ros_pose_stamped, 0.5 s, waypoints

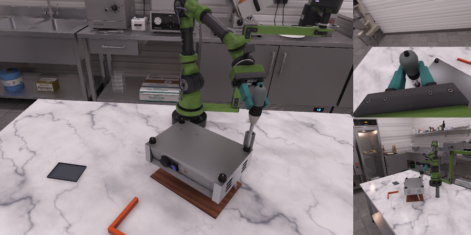R 382 188 329, 83 22 -52, 26 -97 0, 36. Camera 1017 -8 666, -85 -4 -53, -6 100 2
pose: {position: {x: 0.3816, y: 0.1881, z: 0.3287}, orientation: {x: -0.864, y: -0.115, z: -0.486, w: 0.063}}
gripper: {position: 0.0360}

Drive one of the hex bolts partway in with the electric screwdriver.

pose: {position: {x: 0.3843, y: 0.1879, z: 0.3274}, orientation: {x: -0.867, y: -0.113, z: -0.482, w: 0.064}}
gripper: {position: 0.0001}
